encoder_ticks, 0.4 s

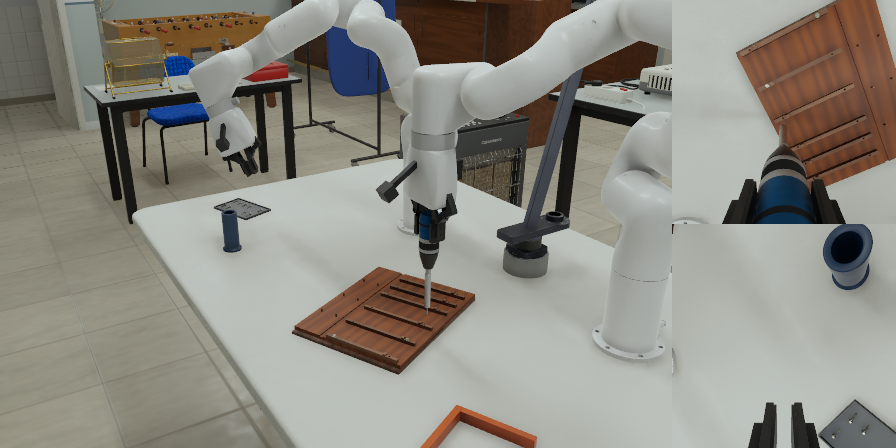R joints -9 20 -28 100 14 87 -94, 447 -562 181, -27 31 -91, 72 -56 -41, 10. L joints 28 -19 7 136 3 63 33, 360 109 231, 0 -1 -100, 0 -100 1, 37. Camera 1018 978 688, -44 -81 -39, -88 48 -3
1940,2279,1724,3184,2202,3034,983,10,2364,1828,2133,3593,2088,2763,2425,37

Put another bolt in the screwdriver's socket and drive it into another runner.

1943,2328,1651,3173,2155,2926,1068,10,2363,1836,2135,3599,2087,2751,2426,27
